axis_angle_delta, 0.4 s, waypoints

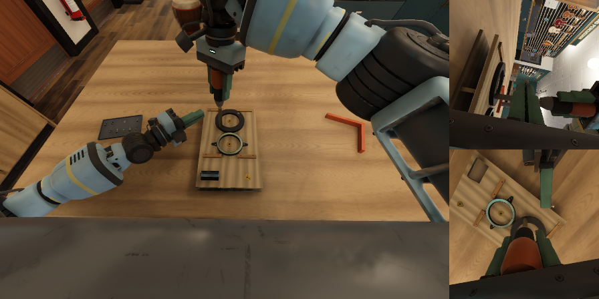R 561 19 182, -13 4 -99, 65 76 -6, 37. L 560 86 93, 62 -78 0, 0 0 100, 2. Base. Camera 201 1 473, 51 1 -86, 1 -100 0

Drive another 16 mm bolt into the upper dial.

right position: 0.0 -0.1 -0.2; rotation: -0.99 0.13 0.03 0.9; gripper: 2.7
left position: 0.0 0.0 0.0; gripper: 0.0
base: 0.0 0.0 0.0
